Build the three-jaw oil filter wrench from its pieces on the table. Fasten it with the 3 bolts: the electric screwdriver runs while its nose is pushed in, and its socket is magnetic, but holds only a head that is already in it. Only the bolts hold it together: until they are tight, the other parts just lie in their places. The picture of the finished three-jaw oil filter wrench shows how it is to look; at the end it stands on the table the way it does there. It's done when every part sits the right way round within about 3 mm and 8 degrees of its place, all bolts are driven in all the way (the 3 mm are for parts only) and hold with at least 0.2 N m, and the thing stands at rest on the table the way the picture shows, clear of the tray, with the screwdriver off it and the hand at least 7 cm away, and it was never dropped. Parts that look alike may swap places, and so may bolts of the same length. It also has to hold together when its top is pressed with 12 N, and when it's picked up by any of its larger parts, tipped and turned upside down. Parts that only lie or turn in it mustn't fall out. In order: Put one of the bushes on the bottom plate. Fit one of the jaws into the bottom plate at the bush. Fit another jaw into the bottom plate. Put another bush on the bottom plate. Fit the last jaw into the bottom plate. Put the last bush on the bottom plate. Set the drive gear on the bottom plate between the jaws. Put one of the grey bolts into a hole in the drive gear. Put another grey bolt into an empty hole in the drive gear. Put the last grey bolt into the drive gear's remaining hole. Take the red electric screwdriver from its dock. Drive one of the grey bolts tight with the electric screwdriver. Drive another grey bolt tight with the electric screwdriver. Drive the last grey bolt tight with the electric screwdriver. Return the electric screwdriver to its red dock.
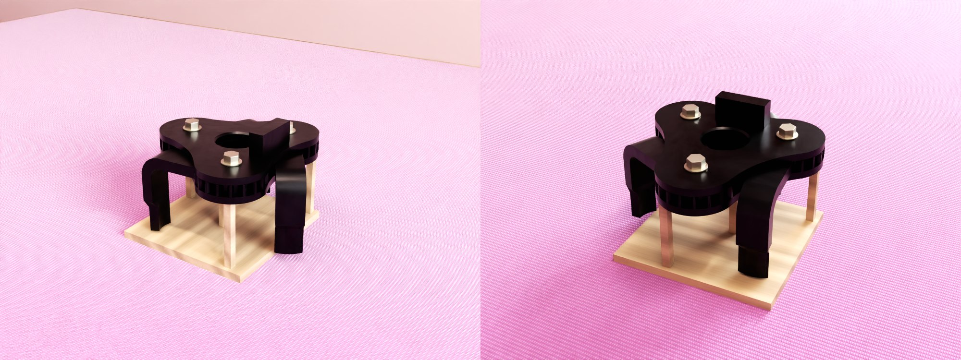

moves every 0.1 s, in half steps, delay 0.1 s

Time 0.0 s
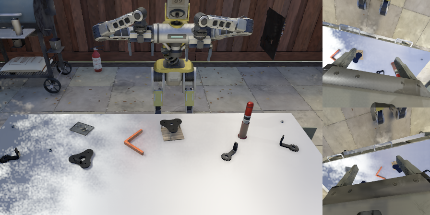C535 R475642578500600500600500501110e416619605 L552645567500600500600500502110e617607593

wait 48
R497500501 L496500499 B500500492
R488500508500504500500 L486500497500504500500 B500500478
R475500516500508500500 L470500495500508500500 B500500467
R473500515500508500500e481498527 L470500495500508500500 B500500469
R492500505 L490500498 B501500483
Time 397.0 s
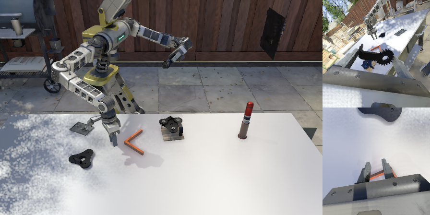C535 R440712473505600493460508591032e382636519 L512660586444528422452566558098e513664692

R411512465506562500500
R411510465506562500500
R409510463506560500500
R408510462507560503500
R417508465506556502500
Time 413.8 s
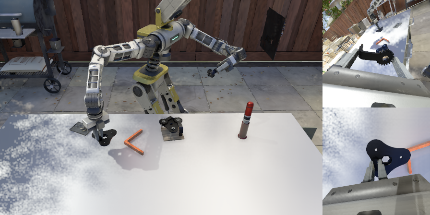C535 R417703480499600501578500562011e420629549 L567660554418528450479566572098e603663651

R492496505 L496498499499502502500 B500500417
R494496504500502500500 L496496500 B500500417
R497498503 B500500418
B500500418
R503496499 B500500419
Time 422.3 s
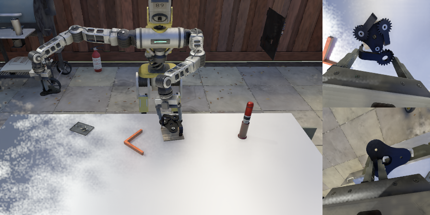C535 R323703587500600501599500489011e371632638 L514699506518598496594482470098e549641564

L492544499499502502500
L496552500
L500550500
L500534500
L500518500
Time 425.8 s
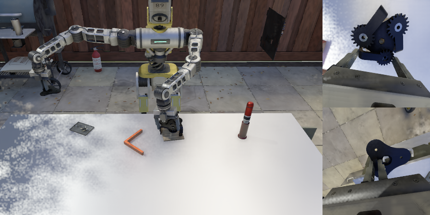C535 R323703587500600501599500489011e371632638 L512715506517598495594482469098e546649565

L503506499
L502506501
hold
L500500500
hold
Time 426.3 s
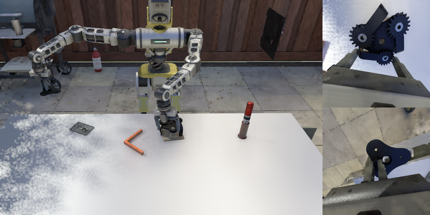C535 R323703587500600501599500489011e371632638 L513716505517598495594482469097e545649565

hold
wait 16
L500500500500500500514
L499500502500500500508
hold
hold
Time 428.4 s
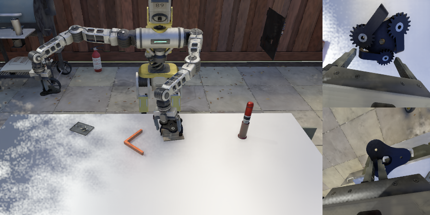C535 R323703587500600501599500489011e371632638 L512716506517598495594482469105e545649565

L503500499
hold
hold
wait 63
R503496499500498500500 L500498500
R510496495500492500500 L499488502
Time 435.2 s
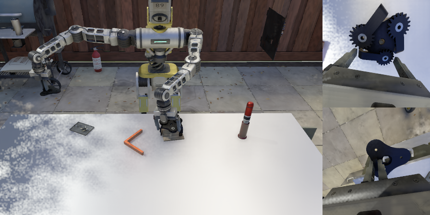C535 R323703587500600501599500489011e371632638 L513716505517598495594482469105e545649565

R524496492500482500500 L499476502
R547496484501464498500 L504462501
R568494475499446497500 L507452505
R582494472498436499500 L520450525501496503500
R589496470498430499500 L533454547500494504500
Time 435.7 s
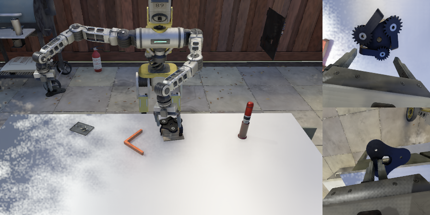C535 R335703582500600501597500522011e372629642 L513707507517598495594482470105e553644564

R592496467501428498500 L546466565500494506500
R594494463501426498500 L551480578502494507500
R595492464501424498500e498510493 L553490585504492506500
R597490465499426497500 L554494588503492508500
R595492464499426497500 L555496586503492508500
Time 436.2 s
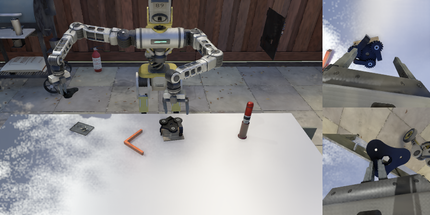C535 R361702573500600501559499581011e371630641 L526700526512599496596488476105e583641569

R595496464500424500500 L556498586504492506500
R597498465500424500500 L556496586504492506500
R599496466501426498500 L557494585502492507500
R599492468501426498500 L558494583502492507500
R597492467500426500500 L556496582504492506500
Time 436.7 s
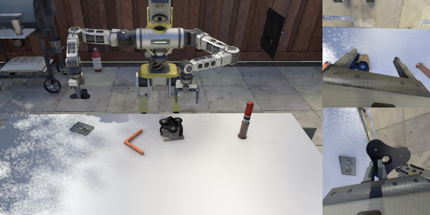C535 R387701563500600501491499600011e371635630 L542698549506600497598494483105e606641583

R595492466498426499500 L551496578504494506500
R594492468498426499500e509528433 L546496569504494506500
R596494469500426500500 L534498552
R597496467500426500500e521530418 L520500531502496501500
R595496464500424500500 L509500514502498501500
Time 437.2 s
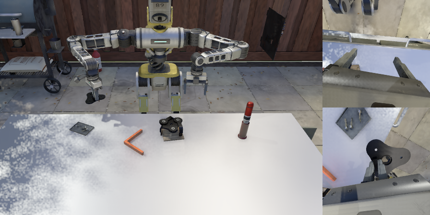C535 R414700554500600500427500569011e374644611 L553697567501600499599499488105e619641598

R595494464500424500500
R597496465500426500500
R595498464500426500500
R595496466500426500500
R594494468500426500500
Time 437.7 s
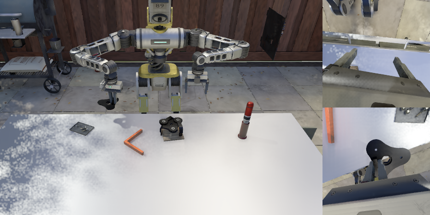C535 R441700544500600500400500503011e387651587 L554697568501600500599499488105e619641598

R592494467498424499500
R590494467498424499500
R595496466500426500500e575496439
R597494465498426499500
R597496465498424499500
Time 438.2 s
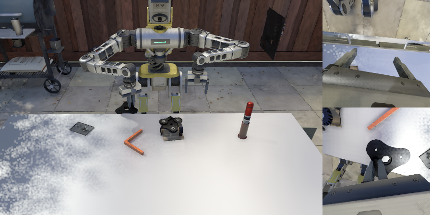C535 R467699534500600500423500436011e407652570 L554697568501600500599499488105e619641598

R598496463498424499500
R596496462498426499500
R591494465497426501500
R583494468497430501500
R576490471498438499500
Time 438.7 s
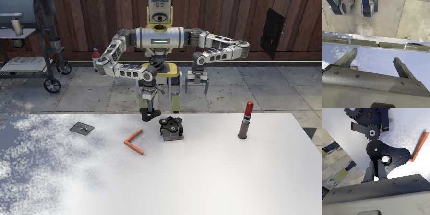C535 R493698525499600500484500401011e433649560 L554697568501600500599499488105e619641598

R557492481499456497500
R535496488498474499500
R516498493498488499500
hold
hold
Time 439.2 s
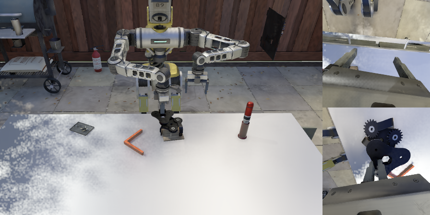C535 R504698521499600500514500401011e443647559 L554697568501600500599499488105e619641598

hold
hold
hold
R500498500498498499500
hold
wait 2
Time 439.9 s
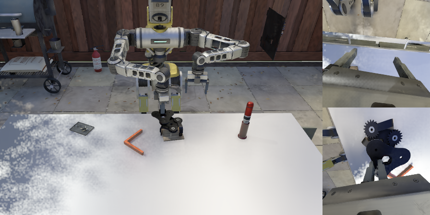C535 R504698521500600499515499401011e442647559 L554697568501600500599499488105e619641598

hold
R500496500
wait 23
R502498501
R510502502
R523510502
R536520506
R544526509500498500500
R540526507
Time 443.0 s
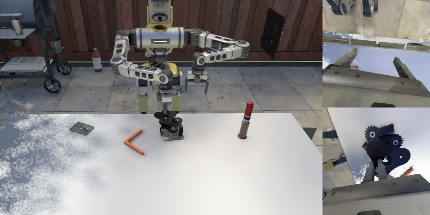C535 R510701522500600499515499401011e449649559 L554697568501600500599499488105e619641598

R528520505
R514518501
R504516501
R498508499
hold
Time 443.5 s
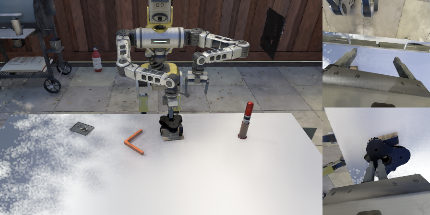C535 R515707523500600500516500401011e453652560 L554697568501600500599499488105e619641598

hold
hold
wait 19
R503498499
hold
R502500501
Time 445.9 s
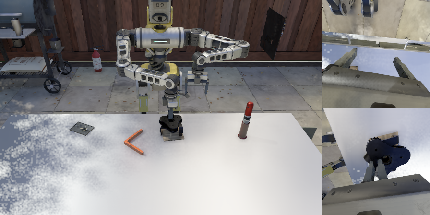C535 R515707523500600500516500401011e453651560 L554697568501600500599499488105e619641598

R500504500
R500506500
R500504500
R501504503
R501504503
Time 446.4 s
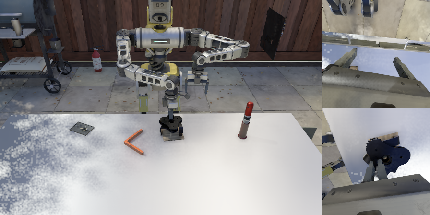C535 R515709523500600499516500401011e453652560 L554697568501600500599499488105e619641598

R500506500
R500504500
hold
hold
hold
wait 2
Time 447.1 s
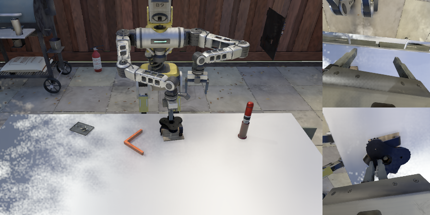C535 R515710523500600499516499401011e453653560 L554697568501600500599499488105e619641598

hold
hold
hold
hold
R500500500499500502500
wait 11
R500498500
R501500498500500500514
R501500498500500500513
hold
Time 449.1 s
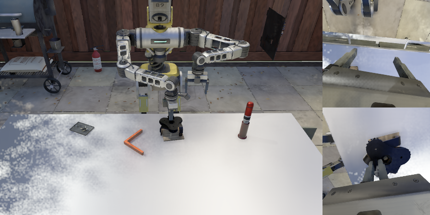C535 R515710523500600499516499401024e453653560 L554697568501600500599499488105e619641598

hold
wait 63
R500496500
R500488500
R500478500
R500464500
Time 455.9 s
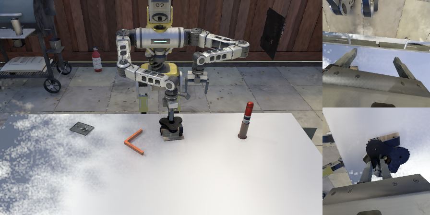C535 R515708523500600499516499401024e453652560 L554697568501600500599499488105e619641598

R501450498
R503444499
R502446501
R501458503
R499474502
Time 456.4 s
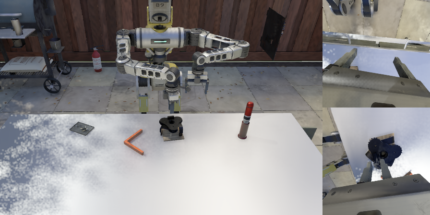C535 R516695523500600499516499401024e453645559 L554697568501600500599499488105e619641598

hold
hold
R500500500
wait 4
B500500499
R494500498500502500500 L496500499 B500500489
R475500497500506500500 L485500490500506500500 B500500472
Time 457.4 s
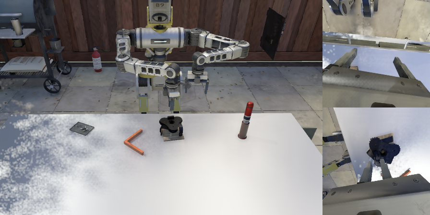C535 R515693523500600499515499401024e452644559 L554697568501600500599499488105e618641597

R453500494500510500500 L469500481500510500500 B500500455
R443500497500512500500 L460500480500512500500 B500500446
R456500502500510500500 L469500486500510500500 B500500447
R484500502 L489500496 B500500457
R516500498500496500500 L513500505500498500500 B500500474
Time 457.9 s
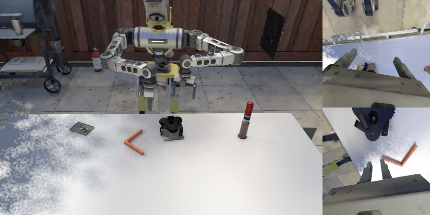C535 R482693523500600499489499401024e427645571 L531697557501600500593499463105e600641570

R543500495502490501500 L532500510500490500500
R554500493501488503500 L540500513500488500500
R547500495499490502500 L534500511500490500500
R525500497498494499500 L519500507500494500500
R509500499
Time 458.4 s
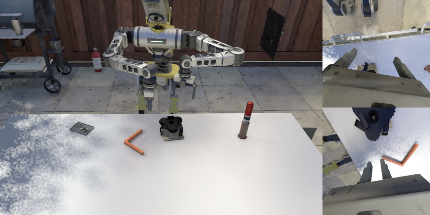C535 R489693522499600499494499400024e436644570 L536697558501600500595499468105e606641575

hold
hold
hold
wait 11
R497500501 L501500498500498500460
R489502506 L499498491500490500460
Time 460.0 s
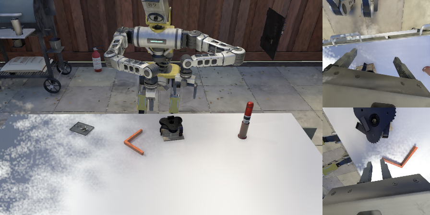C535 R490693522499600499495499400024e436644570 L536697559501600500595499468105e606641575

R473504513 L498496478500480500460
R451504522 L496496462500464500460
R432506531 L495498447500450500460
R416506538 L494500433500436500465
R409506540 L494506422500426500500
